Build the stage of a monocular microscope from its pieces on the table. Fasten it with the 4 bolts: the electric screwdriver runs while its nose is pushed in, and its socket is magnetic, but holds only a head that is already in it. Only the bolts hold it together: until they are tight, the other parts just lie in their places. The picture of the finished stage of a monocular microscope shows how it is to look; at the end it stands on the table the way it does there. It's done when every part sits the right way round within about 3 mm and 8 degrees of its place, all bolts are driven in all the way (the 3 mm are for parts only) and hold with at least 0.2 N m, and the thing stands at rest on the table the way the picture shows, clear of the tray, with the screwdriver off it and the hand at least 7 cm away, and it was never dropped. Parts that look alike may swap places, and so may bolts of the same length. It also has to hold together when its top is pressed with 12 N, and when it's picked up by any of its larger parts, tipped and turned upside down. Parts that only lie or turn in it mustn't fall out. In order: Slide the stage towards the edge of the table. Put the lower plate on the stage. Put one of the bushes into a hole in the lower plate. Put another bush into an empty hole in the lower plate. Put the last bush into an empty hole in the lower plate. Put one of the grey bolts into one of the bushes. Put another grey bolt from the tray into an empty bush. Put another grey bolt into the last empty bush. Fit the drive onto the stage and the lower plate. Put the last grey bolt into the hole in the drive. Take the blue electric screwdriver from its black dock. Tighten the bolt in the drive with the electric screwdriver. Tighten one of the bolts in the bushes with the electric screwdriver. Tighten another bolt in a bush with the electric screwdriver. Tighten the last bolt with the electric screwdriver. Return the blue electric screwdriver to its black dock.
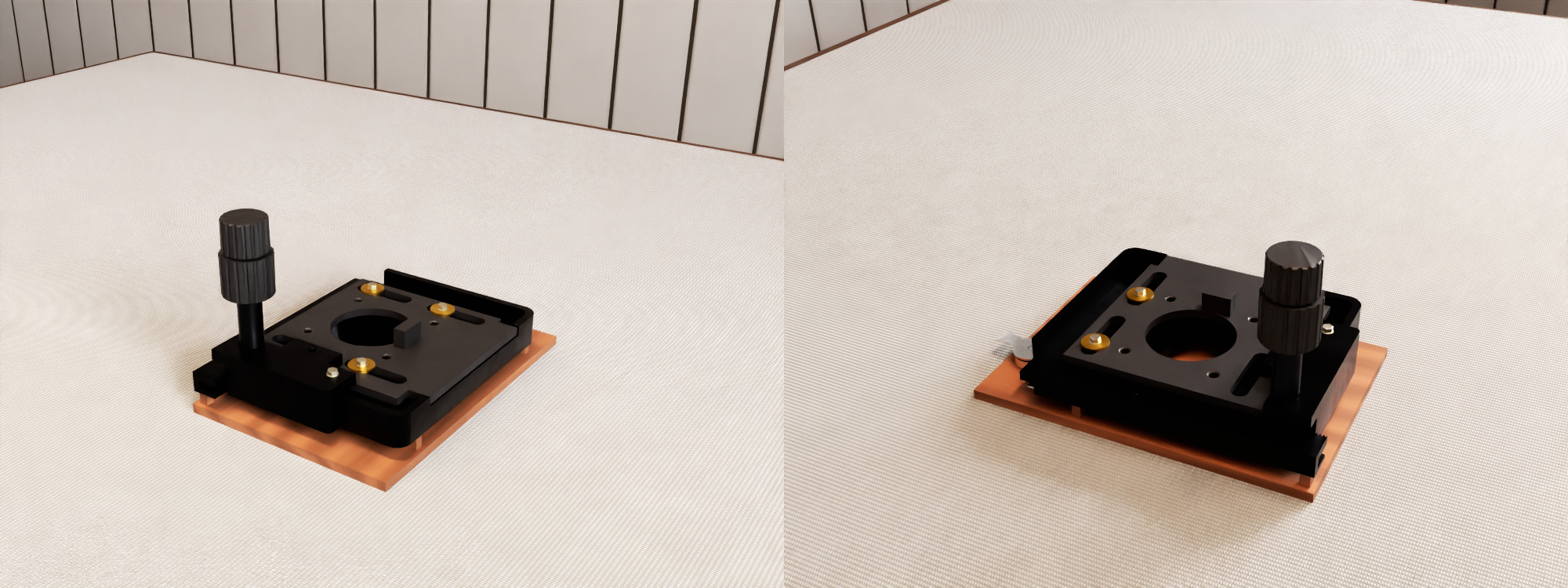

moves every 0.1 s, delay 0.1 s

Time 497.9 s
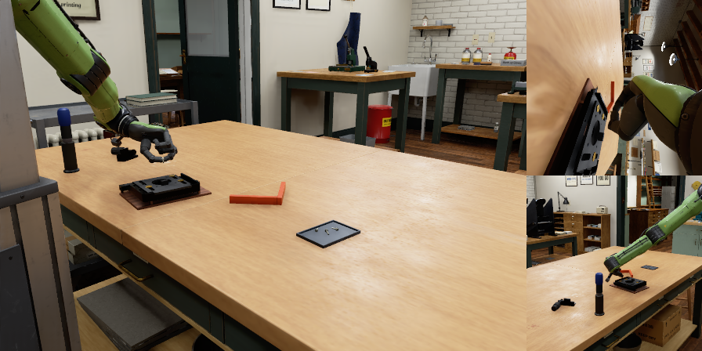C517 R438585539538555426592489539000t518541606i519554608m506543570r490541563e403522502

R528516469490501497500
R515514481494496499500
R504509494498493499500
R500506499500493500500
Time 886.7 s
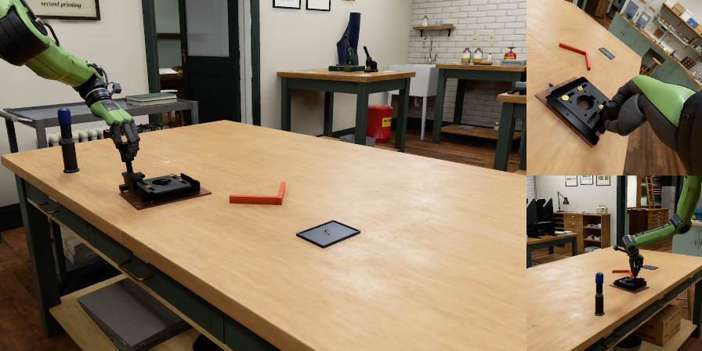C517 R414574526510599495574489434024t516528624i523567625m507568625r490543555e382503476

hold
hold
hold
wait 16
R500500501498500501500
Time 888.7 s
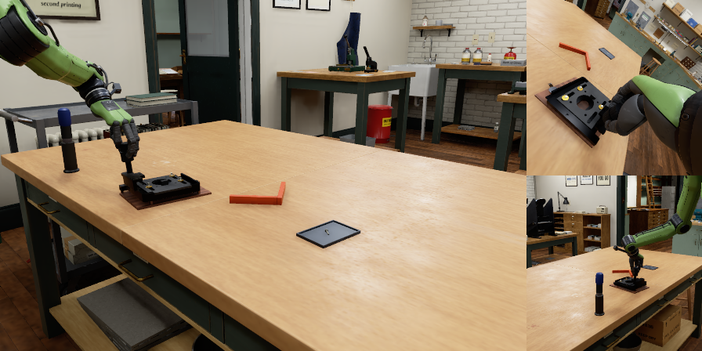C517 R414574526510599495574489434024t516528624i523567625m507568625r490543555e382503476

R501502503495501502500
R501504504494501503500
R500504502496501502500
R499503500
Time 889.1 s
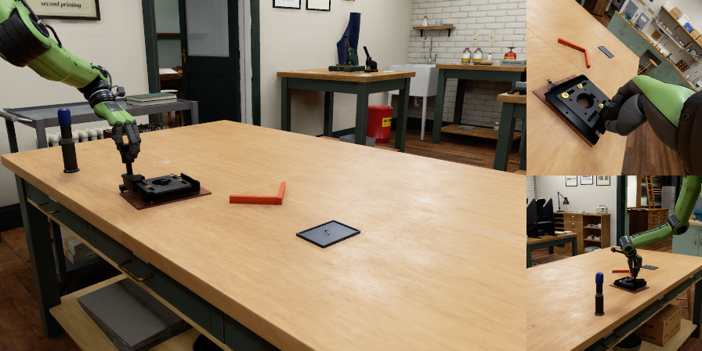C517 R414576527507599489574488434024t516528624i523566625m507568625r490543555e381504481

R499503498500500500500
R499504498501500500500
R499504499
R499504500
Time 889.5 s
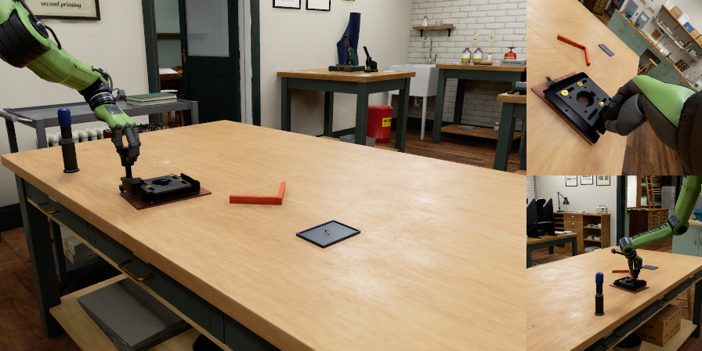C517 R414578526506599490574488434024t516528624i523566625m507568625r490543555e380505481

R500504500500500501500
R499503499
R499502500
R500501500
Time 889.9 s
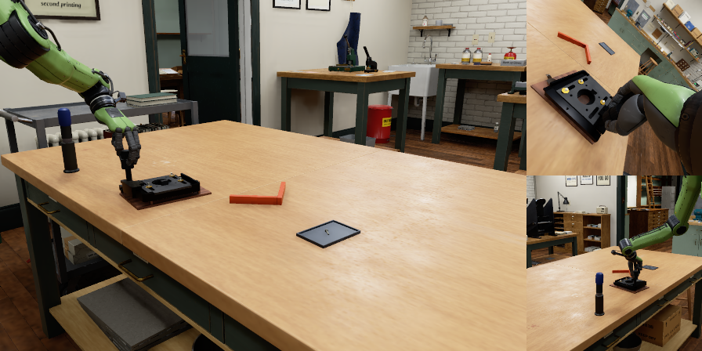C517 R414579526505599490574489434024t516528624i523567625m507568625r490543555e380505481

R500501500
hold
hold
R500499500 B500500500
hold
